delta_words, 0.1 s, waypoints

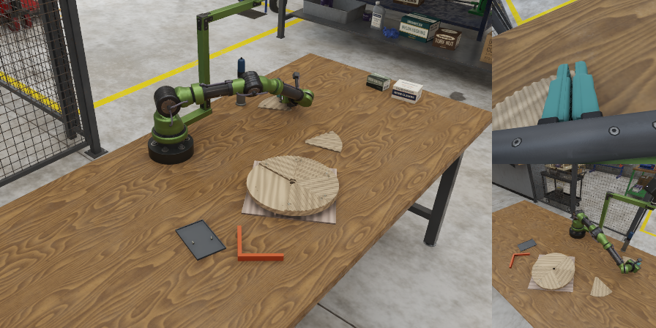R 169 1052 2077, -41 34 85, 90 0 43, 6. Camera 1079, 1 57 82, 100 -2 0

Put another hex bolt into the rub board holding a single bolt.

R down 1 tipaway 0 open 7
